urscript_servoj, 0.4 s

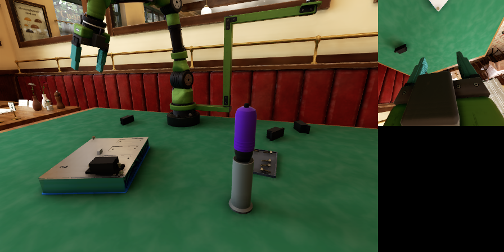R joints 18 4 3 98 -47 83 -113, 360 -177 289, 7 -40 -92, 98 -14 13, 75. Camera 831 410 283, -86 -40 -31, -40 91 -4
servoj([0.3069, 0.0640, 0.0512, 1.7071, -0.8132, 1.4419, -1.9672])
rq_move(51)

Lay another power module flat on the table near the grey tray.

servoj([0.4273, -0.1091, -0.0812, 1.8649, -0.7140, 1.3344, -1.9558])
